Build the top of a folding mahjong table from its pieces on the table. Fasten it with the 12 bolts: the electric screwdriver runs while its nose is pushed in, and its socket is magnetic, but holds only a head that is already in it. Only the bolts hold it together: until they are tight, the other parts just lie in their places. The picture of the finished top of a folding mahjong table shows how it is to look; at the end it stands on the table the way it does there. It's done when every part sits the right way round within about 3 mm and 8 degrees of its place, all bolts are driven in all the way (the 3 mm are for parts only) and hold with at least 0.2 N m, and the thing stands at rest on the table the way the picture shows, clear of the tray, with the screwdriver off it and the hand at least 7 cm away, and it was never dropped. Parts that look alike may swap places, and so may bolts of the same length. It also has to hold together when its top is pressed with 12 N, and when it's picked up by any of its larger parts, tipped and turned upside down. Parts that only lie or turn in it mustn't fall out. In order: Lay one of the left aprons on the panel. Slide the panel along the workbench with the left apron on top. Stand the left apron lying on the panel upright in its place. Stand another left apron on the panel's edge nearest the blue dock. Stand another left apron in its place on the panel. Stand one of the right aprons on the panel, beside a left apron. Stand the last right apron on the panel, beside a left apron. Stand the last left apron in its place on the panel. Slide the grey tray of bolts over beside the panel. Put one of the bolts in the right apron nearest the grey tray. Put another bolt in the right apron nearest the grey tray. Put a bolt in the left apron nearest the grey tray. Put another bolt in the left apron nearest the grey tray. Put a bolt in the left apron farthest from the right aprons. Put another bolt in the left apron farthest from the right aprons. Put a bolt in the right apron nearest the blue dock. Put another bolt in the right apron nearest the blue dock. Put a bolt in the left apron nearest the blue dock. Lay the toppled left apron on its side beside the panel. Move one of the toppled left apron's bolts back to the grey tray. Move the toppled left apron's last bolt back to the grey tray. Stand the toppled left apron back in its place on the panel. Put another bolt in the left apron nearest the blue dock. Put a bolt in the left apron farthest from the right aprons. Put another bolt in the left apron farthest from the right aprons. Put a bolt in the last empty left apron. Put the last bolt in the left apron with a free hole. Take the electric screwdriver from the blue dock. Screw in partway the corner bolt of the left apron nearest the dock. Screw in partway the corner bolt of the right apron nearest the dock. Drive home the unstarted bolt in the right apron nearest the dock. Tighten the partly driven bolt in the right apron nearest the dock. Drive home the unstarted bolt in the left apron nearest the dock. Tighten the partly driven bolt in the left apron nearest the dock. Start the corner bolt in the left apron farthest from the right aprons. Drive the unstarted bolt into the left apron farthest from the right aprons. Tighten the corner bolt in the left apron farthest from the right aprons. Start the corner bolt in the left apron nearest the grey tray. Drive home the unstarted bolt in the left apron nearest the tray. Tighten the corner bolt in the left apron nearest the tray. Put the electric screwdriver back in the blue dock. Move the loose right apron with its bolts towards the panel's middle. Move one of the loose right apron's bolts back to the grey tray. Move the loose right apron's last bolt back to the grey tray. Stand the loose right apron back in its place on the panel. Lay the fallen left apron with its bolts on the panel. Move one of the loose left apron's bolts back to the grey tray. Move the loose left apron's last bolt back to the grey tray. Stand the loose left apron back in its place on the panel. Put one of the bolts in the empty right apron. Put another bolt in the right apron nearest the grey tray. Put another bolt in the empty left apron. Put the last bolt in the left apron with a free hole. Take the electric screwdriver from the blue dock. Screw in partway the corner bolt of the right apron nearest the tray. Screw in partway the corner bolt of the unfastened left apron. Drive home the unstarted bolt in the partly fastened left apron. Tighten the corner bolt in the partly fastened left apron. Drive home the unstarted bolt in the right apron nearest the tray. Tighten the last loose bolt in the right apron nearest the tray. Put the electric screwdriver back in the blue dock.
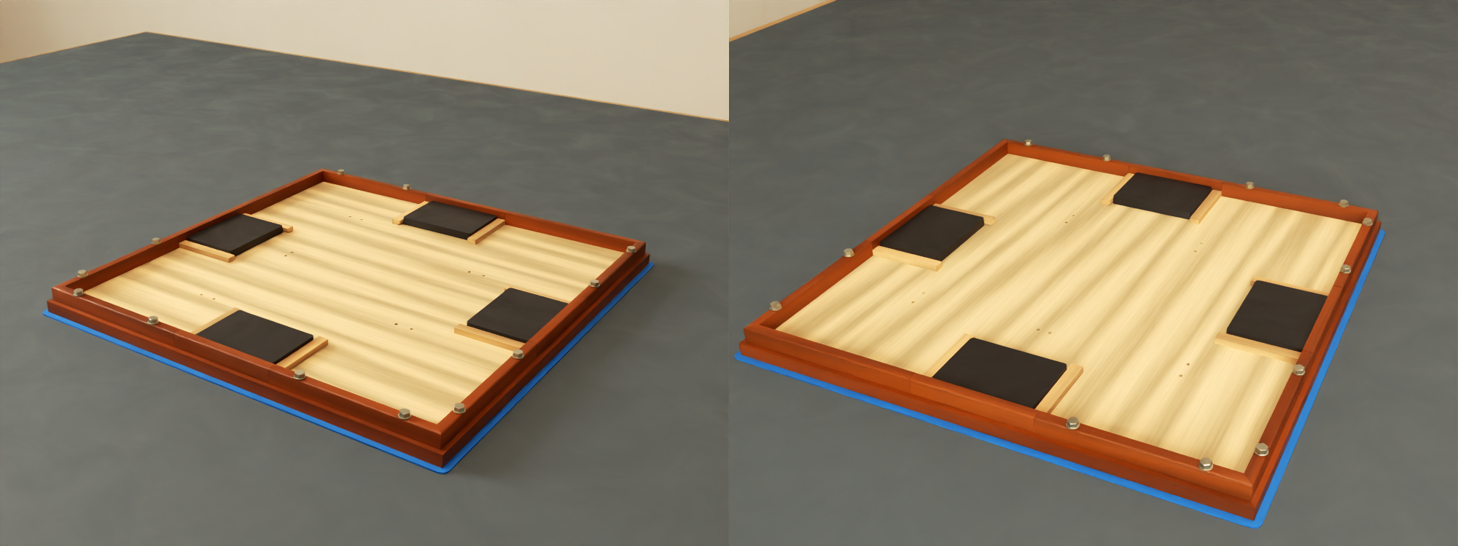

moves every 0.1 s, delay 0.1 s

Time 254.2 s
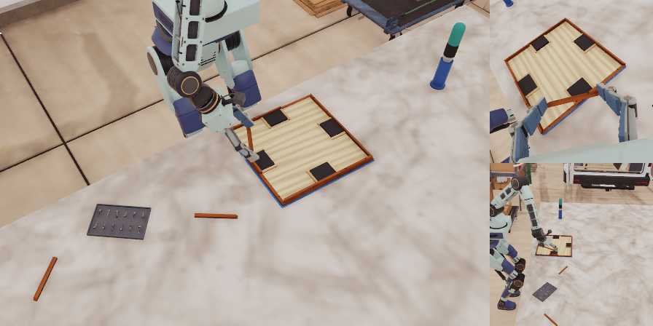C551 R501757474556583506510500401113e475623514

B500462500
B500462500
B500461500
B500461501
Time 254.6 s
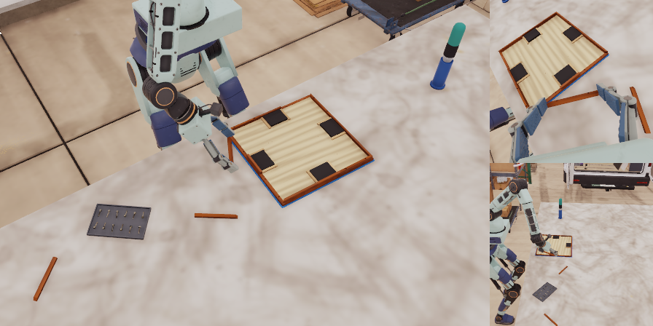C551 R487757465556583506510500401113e462623505

B500462501
R500500500 B500463500
B500464500
B500465500
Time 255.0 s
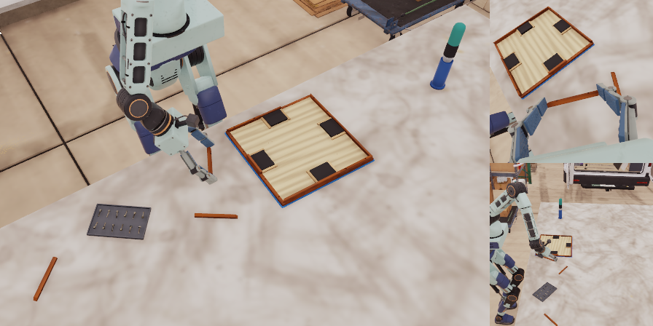C551 R472757455556583506510500401113e445623493

B500467500
B500469500
B500471500
B500474500
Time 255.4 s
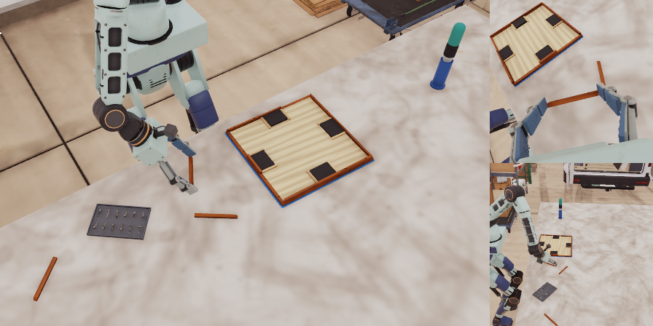C551 R461757447556583506510500401113e434623486

B500477500
B500481500
B500484500
R500500500 B500488500
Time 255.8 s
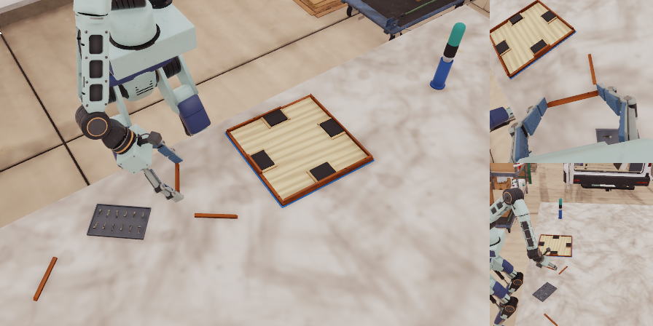C551 R454757442556583506510500401113e428623482

B500491500
B500495500
hold
hold
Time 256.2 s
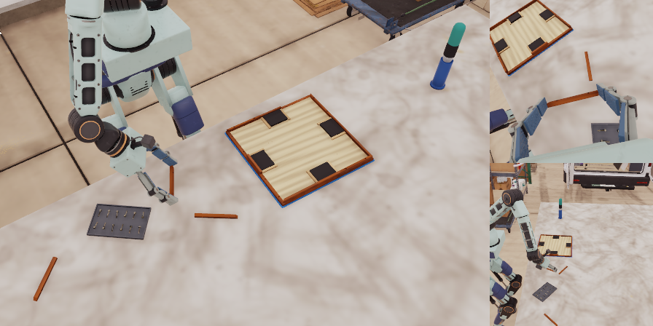C551 R451757440556583506510500401113e424623479

hold
hold
hold
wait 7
R503499501500499498500
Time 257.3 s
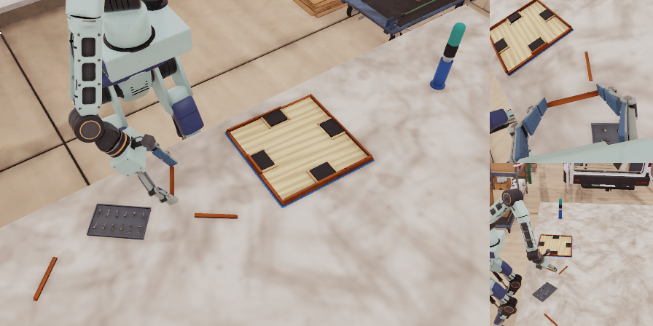C551 R452757441556583506510500401113e424623479

R508496503500497496500
R517495508501494492500
R528494513502491488500
R539496518503490485500
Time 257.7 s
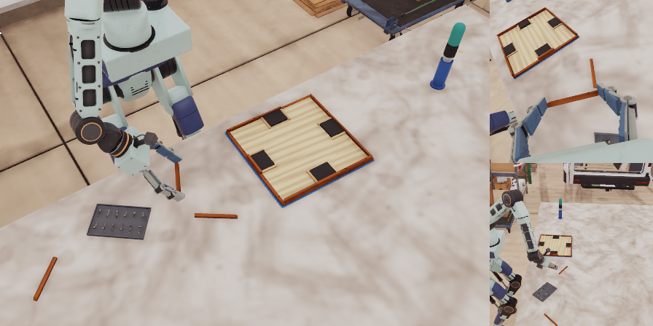C551 R459755444564576512519500402113e423625477

R545498521504489484500
R547501524504489485500
R546503524504490486500
R546505524505491487500
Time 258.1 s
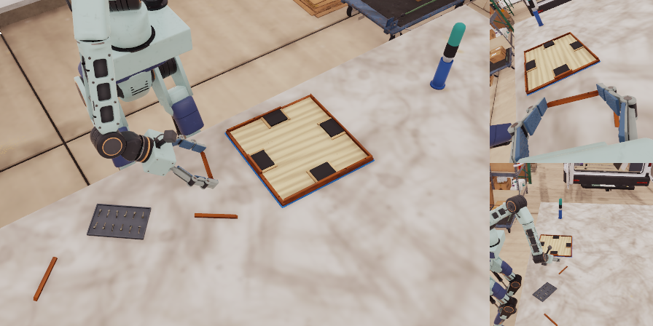C551 R476755453575561526533500406113e424631473

R546506524505492488500
R545507525504493489500
R545508525504493490500
R542509523504494491500
